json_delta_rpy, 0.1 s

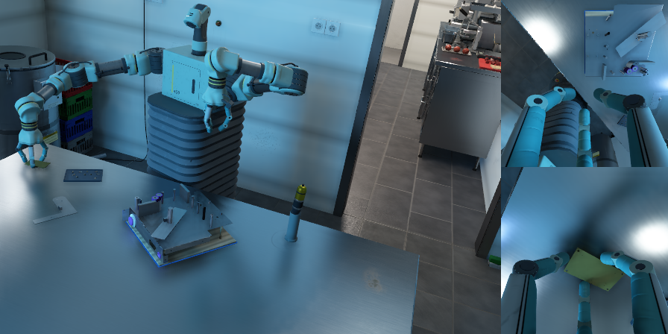R 601 -378 16, 0 0 -100, -44 90 0, 55, tips 0 -35 147, 31 18 146, -31 18 146. L 355 369 358, -1 0 -100, 99 17 -1, 33, tips 0 25 147, 21 -12 147, -21 -12 146. Base. Camera 1609 1340 1025, -75 -48 -46, -58 81 11

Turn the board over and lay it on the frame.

{"right": {"grip": 0.26, "thumb": {"thumb_x": 0.0, "thumb_y": 5.9, "thumb_z": -2.0}, "index": {"index_x": -6.4, "index_y": -3.8, "index_z": -2.5}, "middle": {"middle_x": 6.5, "middle_y": -3.9, "middle_z": -2.5}}}
